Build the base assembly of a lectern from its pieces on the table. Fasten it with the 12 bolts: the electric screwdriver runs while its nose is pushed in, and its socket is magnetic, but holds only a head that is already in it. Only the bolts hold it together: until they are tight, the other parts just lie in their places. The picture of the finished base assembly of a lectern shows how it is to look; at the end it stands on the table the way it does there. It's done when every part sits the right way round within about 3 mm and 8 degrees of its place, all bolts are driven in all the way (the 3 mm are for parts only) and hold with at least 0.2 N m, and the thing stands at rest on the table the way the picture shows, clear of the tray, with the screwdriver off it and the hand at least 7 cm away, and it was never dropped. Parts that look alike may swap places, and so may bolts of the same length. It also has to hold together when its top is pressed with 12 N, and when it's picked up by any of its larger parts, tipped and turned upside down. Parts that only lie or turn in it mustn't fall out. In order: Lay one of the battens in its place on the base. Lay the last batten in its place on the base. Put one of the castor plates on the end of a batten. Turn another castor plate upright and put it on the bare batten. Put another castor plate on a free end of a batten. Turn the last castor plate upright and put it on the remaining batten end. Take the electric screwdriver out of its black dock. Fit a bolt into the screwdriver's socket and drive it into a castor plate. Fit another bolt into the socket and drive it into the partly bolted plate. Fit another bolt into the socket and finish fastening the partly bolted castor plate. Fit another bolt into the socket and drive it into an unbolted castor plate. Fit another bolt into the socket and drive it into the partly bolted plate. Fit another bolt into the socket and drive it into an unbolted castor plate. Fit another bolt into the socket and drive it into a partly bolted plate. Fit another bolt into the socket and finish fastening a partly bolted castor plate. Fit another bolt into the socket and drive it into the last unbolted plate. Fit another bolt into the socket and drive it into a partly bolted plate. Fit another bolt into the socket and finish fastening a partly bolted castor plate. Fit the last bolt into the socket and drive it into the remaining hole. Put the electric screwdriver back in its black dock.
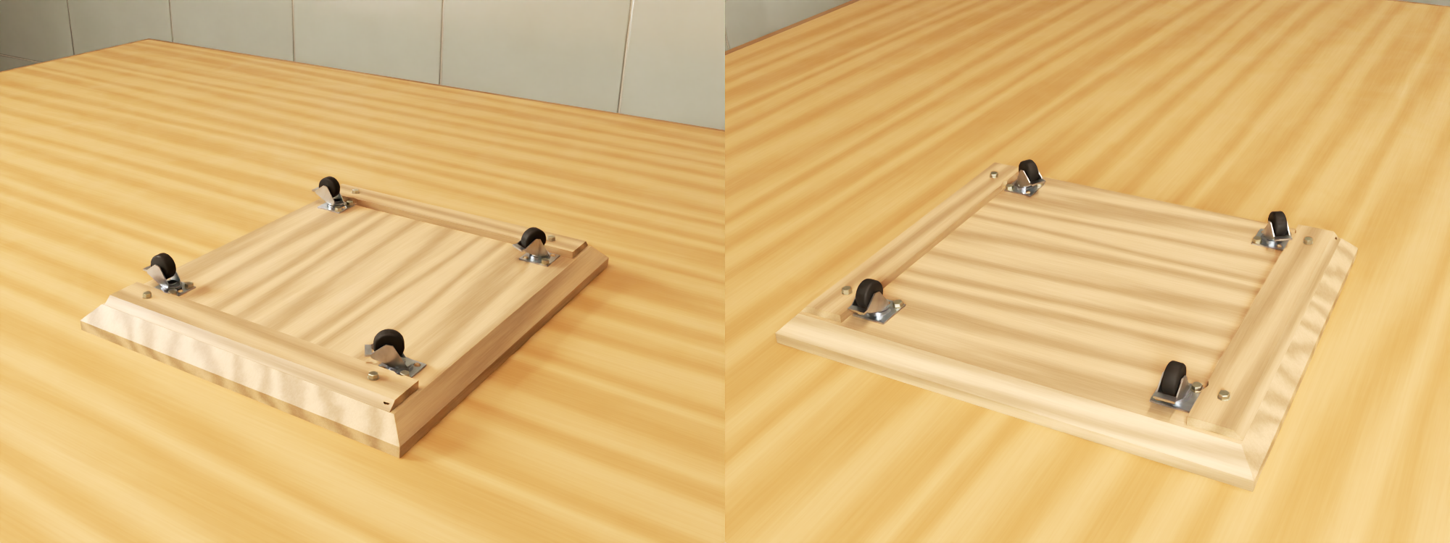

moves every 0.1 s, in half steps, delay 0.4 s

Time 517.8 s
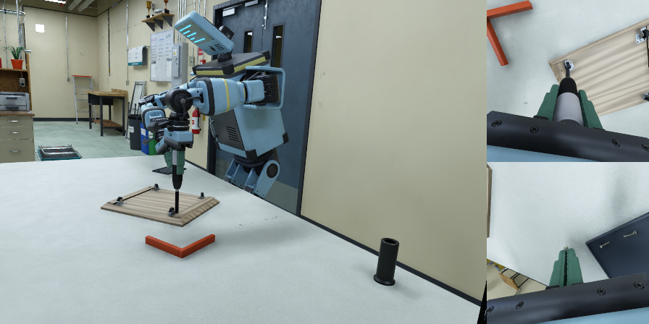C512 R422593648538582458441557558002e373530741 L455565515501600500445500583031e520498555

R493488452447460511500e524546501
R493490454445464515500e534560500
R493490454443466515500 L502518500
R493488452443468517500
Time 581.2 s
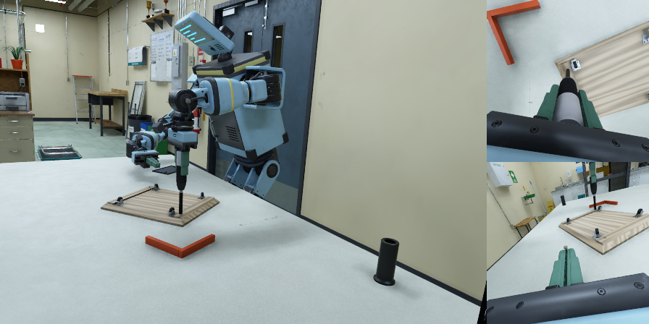C512 R416584614568516429428500431002e396559727 L459564512501600500444500583031e522498555

hold
hold
hold
hold
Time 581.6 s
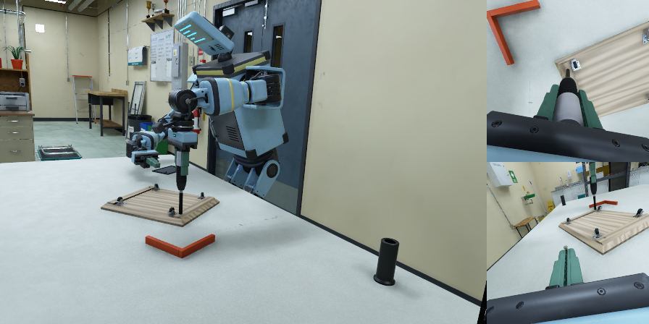C512 R416584614568516429428500431002e396559727 L459565512501600500444500583031e522498555

hold
hold
hold
hold
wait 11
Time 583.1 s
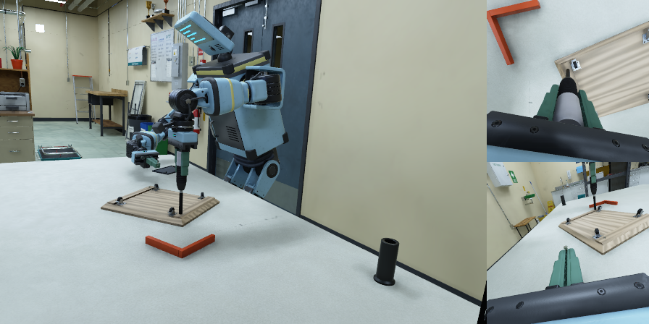C512 R416584614568516429428500431002e396559727 L459565512501600500444500583031e522498555

hold
L502514500
L502508500
L502494500
L500476500
L498462504
L493446514
L488450529e506476502
L481462545
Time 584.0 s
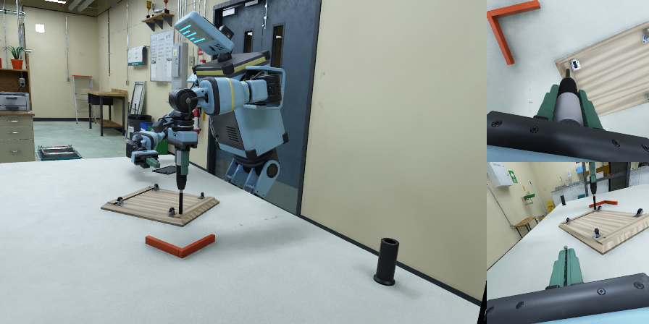C512 R416584614568516429428500431002e396559727 L459563512501600501444500583031e522497555

L474472564
R500504502500500500500 L465482578
R500500502 L461482586
L459484591e488488501
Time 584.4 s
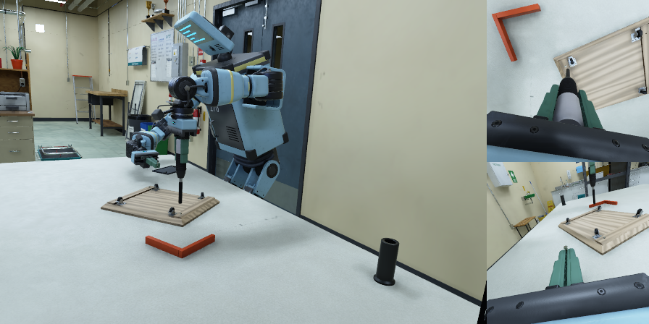C512 R416584614568516429428500431002e396558727 L457553516501600500444500583031e524493555

L459484591
L459486589
L461490588
L459488591e466488502
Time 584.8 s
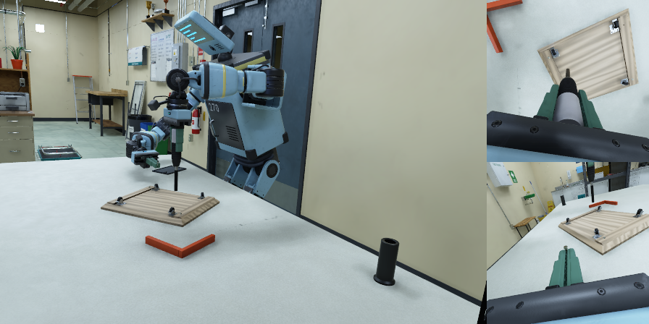C512 R416584614568516429428500431002e396559727 L450549533501600500444501583031e523492555

L461488590
L461488590
L459488591
L459488591e444486509
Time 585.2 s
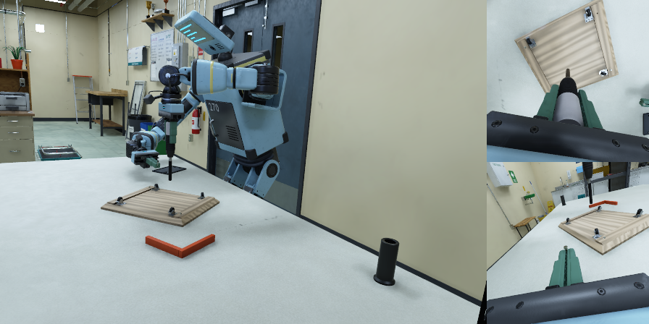C512 R416584614568516429428500431002e397558727 L441546553501600500444501583031e516490555

L459486591
L461486592
L461484592e437484520
L463490590
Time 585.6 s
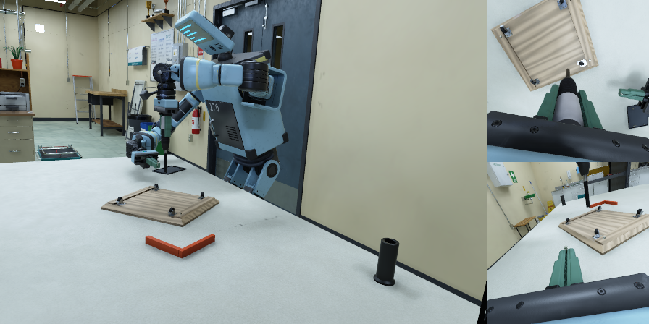C512 R416584614568516429428500431002e396559727 L432544572501600500444501583031e505487557

L465490588
L467488586
L470492576e446486531
L475498558
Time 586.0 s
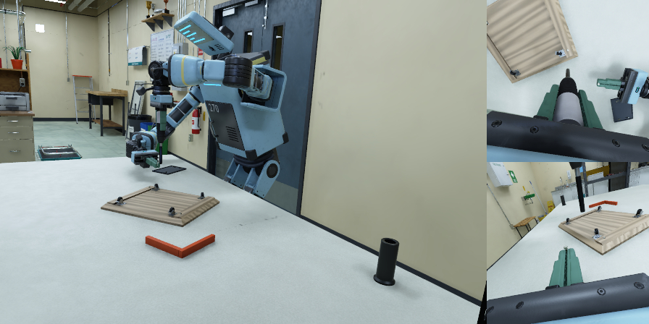C512 R416584614568516429428500431002e396560727 L423541592501600500444501583031e491485561

L482502537
L491510519
L494502506
L498500502
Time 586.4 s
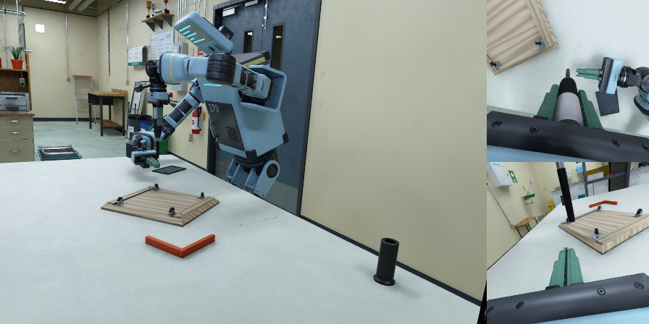C512 R416583614568516429428500431002e396558727 L416539610501600500444501583031e479482568

hold
hold
hold
hold
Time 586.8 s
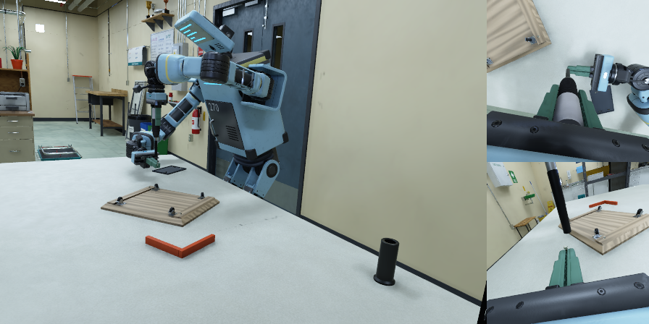C512 R416584614568516429428500431002e397558727 L414541614501600500444501583031e476483569

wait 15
L502500502
L506506506
L510512507
L508514506
L504514504
L502514502
L500512500
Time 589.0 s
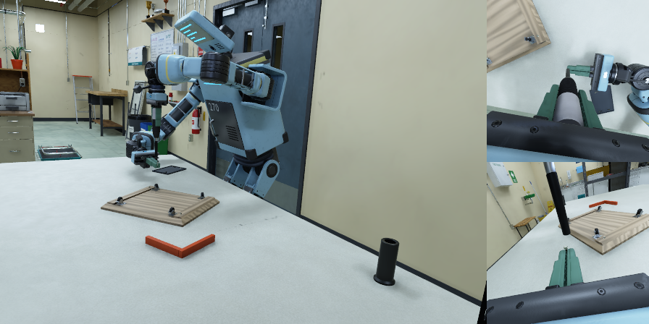C512 R416584614568516429428500431002e397558727 L415542614501600500444501583031e476484568

L498508498
L498504498
L502502500
L506502502
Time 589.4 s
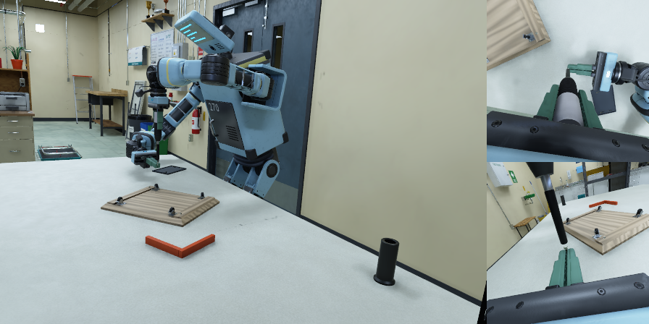C512 R416584614568516429428500431002e397558727 L416545615501600500444501583031e476486568

L504502506
L500502506500500500500
L496502502
L496502498
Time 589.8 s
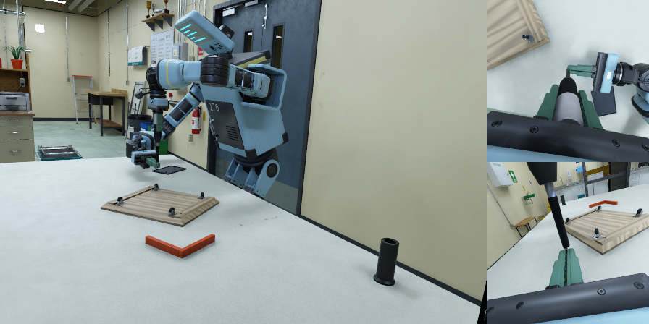C512 R416584614568516429428500431002e397558727 L416546615501600500444501583031e477486568

L500502496
L504502496
L504502500
L502506502
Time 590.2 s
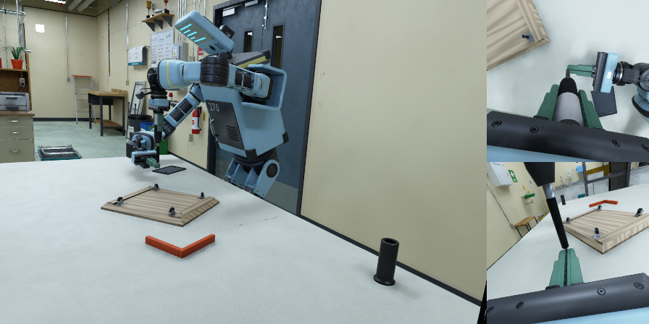C512 R416584614568517429428500431002e397558727 L415547615501600500444501583031e476486568

L500512502
R500496500496500498500 L500518502
R500494500492500494500
R500492498487500489500 L500510500
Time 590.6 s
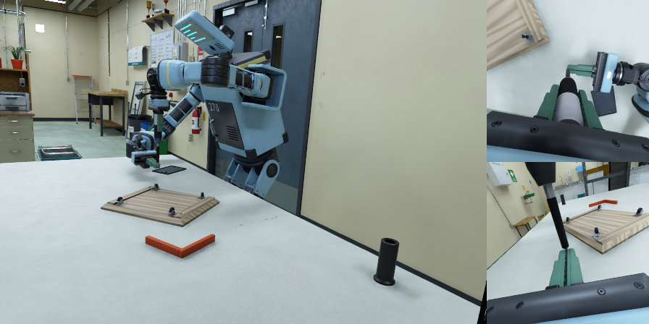C512 R416584614568517429428500431002e397558727 L416547615501600500444500583031e477486568

R500492498487500487500
R502496500487500489500 L500504500
R500494500 L500500500
L502498500
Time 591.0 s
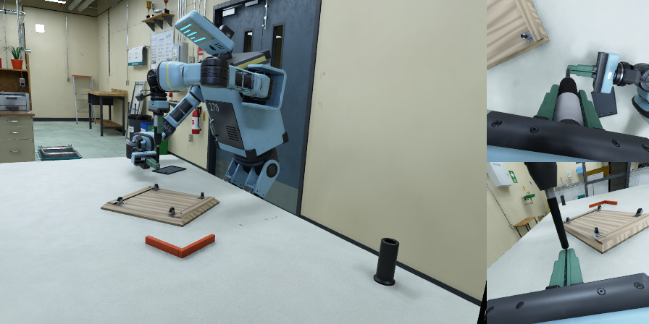C512 R416585614569513428428500431002e399560726 L416549615500600500444500583031e477487568

hold
hold
hold
hold
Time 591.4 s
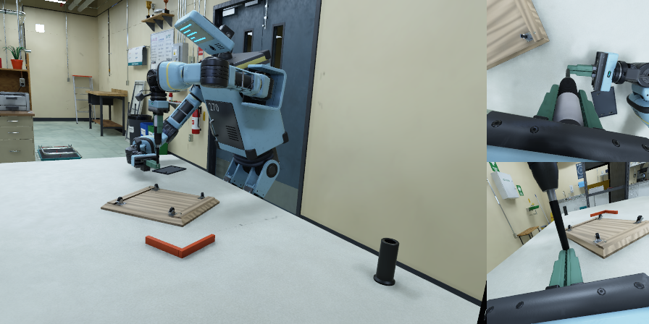C512 R416584614569505428428499431001e401561725 L416548615501600500444500583031e476487568

hold
R500498500
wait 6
L500502500
R500498500500500498514
R500498500500500498511
hold
hold
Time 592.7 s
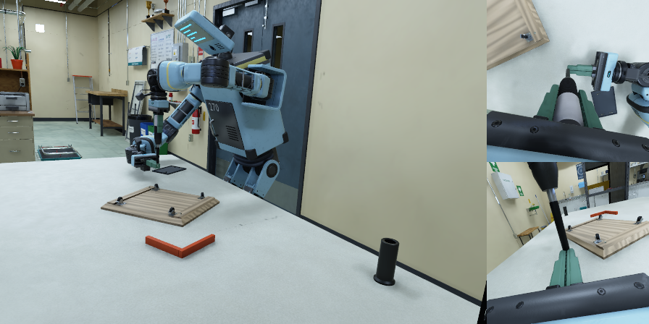C512 R416584614569505428428499431001e401561725 L416548615500600500444500583031e476487568

L500496500
L500488500e500488500
L500478500
L502470500
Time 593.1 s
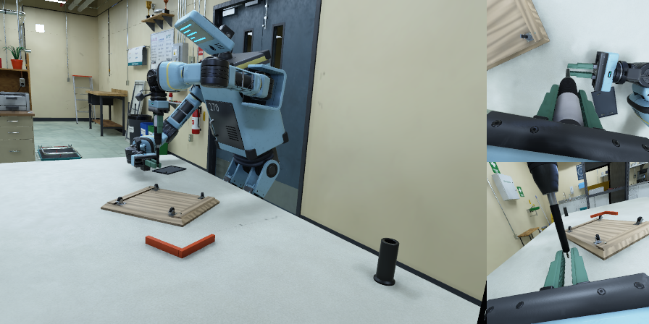C512 R416584614569504428428500431012e401561725 L416548615501600500444501583031e476487568

L500466500
L500476500
L498484500
hold
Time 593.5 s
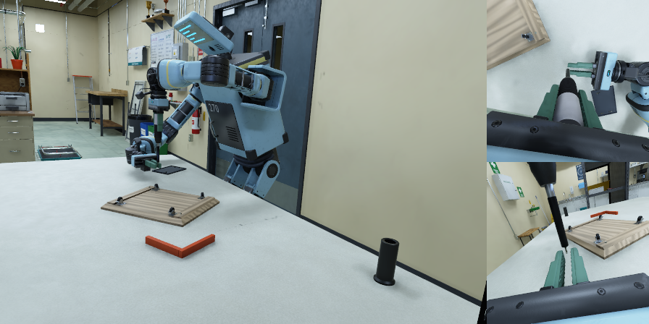C512 R416584614569504428428500431012e401562725 L416544615501600500444500583031e477485568

hold
hold
hold
hold
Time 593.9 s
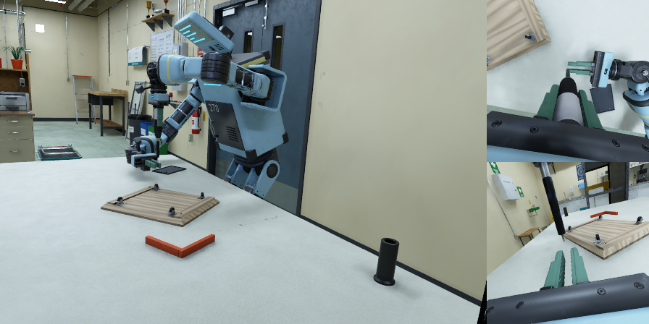C512 R416584614569504428428500431012e401562725 L416541615501600500444500583031e477483568

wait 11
R500500502500500502503
R500502508506498508500 L499498490
R501506518513496513494 L497500476
R500510536526492525500 L495504452
R501514554536490538500 L492506432
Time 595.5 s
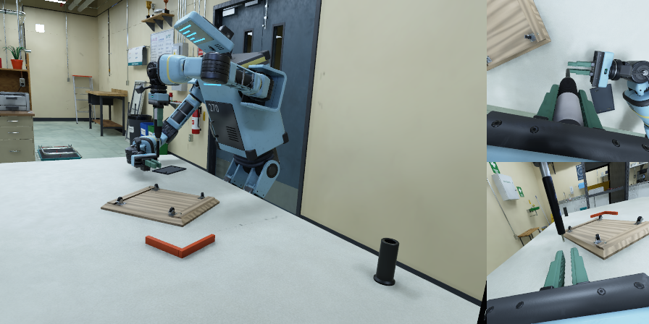C512 R416584614569504428428500431015e400562725 L416541615501600500444501583031e477483568

R500514568545486549500 L491506414e531504482
R501516582551484557500 L492508400
R495518590554484563500 L492508394
R492518593552482565500 L492512392
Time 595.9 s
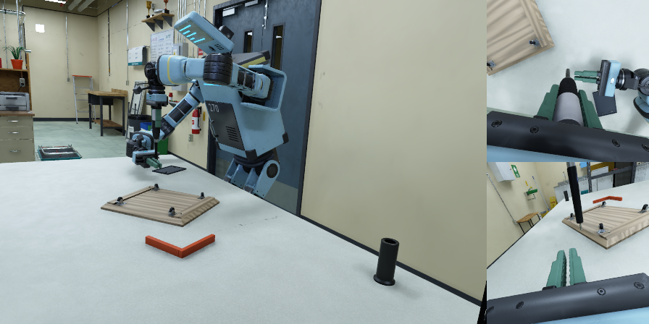C512 R416586622569530434432499427007e391555733 L415542605501600500444500583031e481485566

R488516593550482567500 L490512392
R485512591548484567500e472424466 L490510392e510506495
R485510579542486562500 L490506394
R486512565533486552500 L492506396
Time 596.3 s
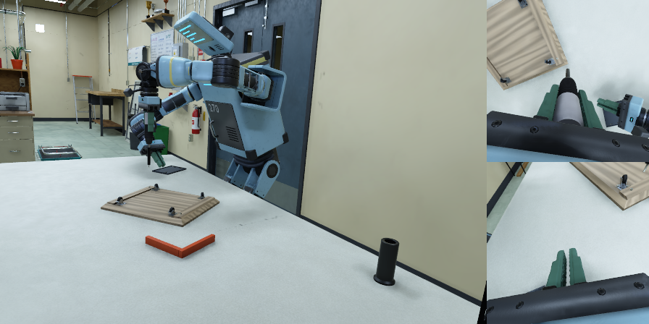C512 R416589640550578462441499419007e375535736 L413545583501600501444500583031e487487562

R491516547524490539500 L492510398
R494516528516494525500 L490510398
R499516514509496512500 L488512405
R500514506 L489516415
